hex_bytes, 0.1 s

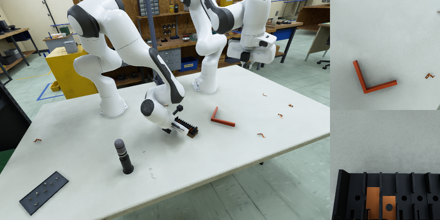R 21 578 634, 42 80 42, 70 0 -71, 6. L 381 290 732, 12 98 12, 70 0 -71, 12. Camera 1360, -4 59 81, 100 7 0

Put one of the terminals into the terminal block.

7E77FF7CC8007B97FEE65800800800800800800DAD
